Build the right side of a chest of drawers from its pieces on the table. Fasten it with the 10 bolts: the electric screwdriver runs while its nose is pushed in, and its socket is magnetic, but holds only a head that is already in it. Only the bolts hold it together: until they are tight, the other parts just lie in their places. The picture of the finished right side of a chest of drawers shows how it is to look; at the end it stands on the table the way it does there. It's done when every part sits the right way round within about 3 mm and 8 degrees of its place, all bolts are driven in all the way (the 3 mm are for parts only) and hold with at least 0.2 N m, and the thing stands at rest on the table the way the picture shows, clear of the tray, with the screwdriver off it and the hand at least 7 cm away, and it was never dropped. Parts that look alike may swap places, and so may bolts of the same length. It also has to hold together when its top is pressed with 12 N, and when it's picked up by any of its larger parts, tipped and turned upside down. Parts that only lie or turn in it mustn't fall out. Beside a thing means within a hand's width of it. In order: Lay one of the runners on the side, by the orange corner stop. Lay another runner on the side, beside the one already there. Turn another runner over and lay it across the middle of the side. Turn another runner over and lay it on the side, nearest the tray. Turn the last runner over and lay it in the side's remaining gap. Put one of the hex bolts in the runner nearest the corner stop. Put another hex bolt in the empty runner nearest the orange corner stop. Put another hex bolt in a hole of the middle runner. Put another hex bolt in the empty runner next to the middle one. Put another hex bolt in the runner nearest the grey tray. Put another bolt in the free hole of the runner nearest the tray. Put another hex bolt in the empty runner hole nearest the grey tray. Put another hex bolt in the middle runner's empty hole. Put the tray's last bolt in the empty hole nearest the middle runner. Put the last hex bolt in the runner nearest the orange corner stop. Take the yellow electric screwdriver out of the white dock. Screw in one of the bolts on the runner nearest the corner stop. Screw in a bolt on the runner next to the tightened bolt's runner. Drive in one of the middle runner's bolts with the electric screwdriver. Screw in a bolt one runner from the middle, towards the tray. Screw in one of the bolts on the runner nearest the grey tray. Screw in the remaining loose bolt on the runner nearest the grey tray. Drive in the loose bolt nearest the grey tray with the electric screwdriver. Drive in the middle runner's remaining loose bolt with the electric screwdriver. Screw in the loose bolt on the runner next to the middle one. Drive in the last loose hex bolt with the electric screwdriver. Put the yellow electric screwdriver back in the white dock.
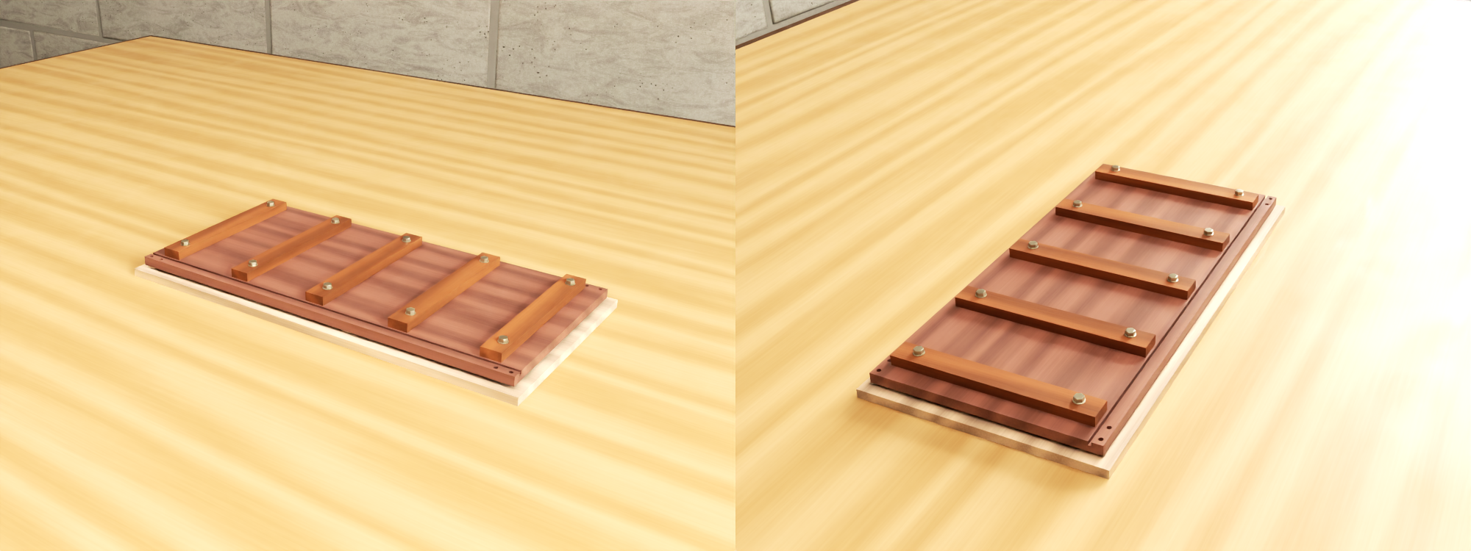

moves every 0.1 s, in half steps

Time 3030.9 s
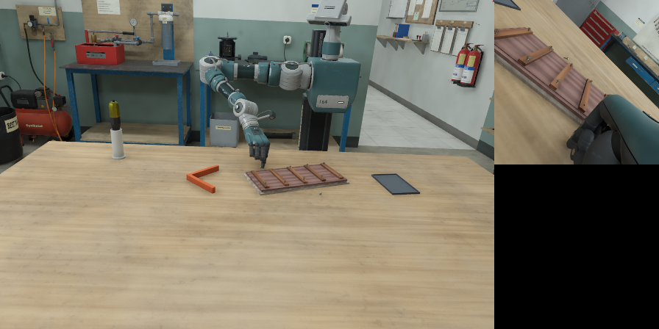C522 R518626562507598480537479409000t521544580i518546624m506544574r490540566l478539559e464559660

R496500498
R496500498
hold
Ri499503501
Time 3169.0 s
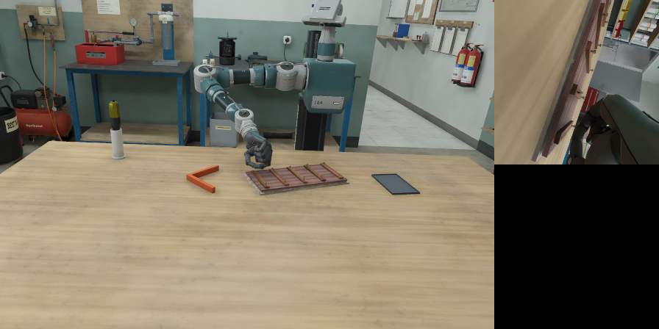C522 R510619537468546417593501464000t518539606i519552608m506544571r490541563l478540557e458567648

R534498502 B500484500
R534498502 B500484501
R534496504 B500484501
R530498502 B500485501
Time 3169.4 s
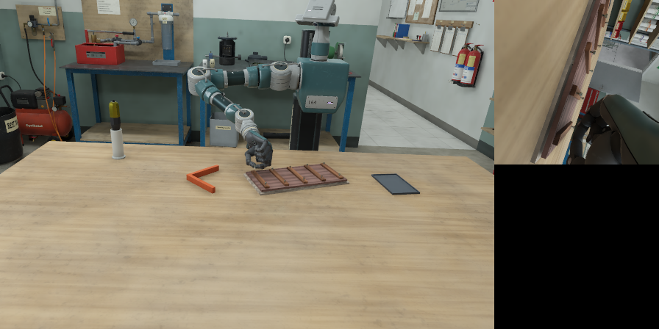C522 R510619537468546417594501465000t518539606i519552608m506544572r490541563l478540557e453569644

R526498502498502500500 B500487500
R526498502 B500489500
R520498503 B500491500
R514498501 B500494500
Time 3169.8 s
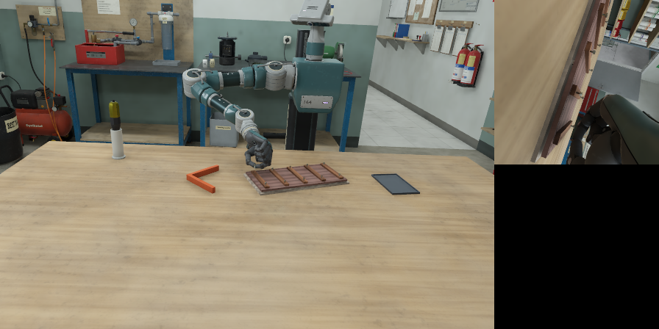C522 R510619537468546417593500464000t518539606i519552608m506544572r490541563l478540557e448570641

B500497501
hold
hold
hold
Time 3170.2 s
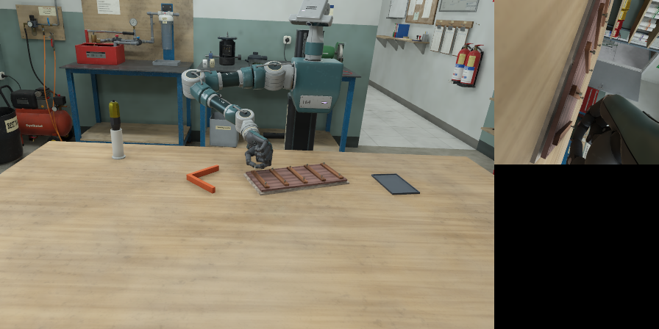C522 R510619537468546417593500464000t518539606i519552608m506544571r490541563l478540557e448571641

hold
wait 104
R502496502
R502490504502500500500
R503474510508500497500
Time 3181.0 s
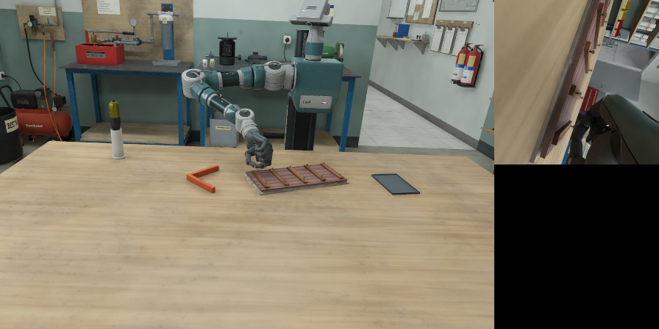C522 R510619537468546417593500464000t518539606i519552608m506544571r490541563l478540557e448570641

R503464518518500493500
R506464526529502488500
R506472532537502483500
R511480537543500479500
